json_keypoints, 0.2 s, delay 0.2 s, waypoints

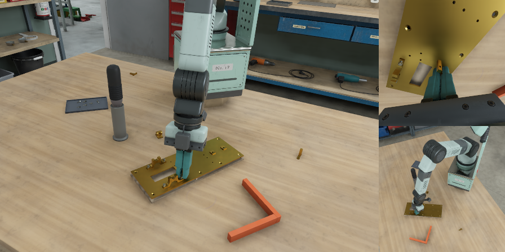R 231 450 32, 13 22 -97, -84 54 1, 6. Camera 400 960 506, -28 -80 -53, -95 31 4
{"arm": {"points": [215.7, 424.1, 147.7, 242.3, 443.1, 31.5, 220.4, 457.1, 31.7]}}

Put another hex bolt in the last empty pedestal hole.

{"arm": {"points": [215.6, 424.4, 145.8, 248.2, 439.2, 29.5, 214.6, 461.0, 29.8]}}
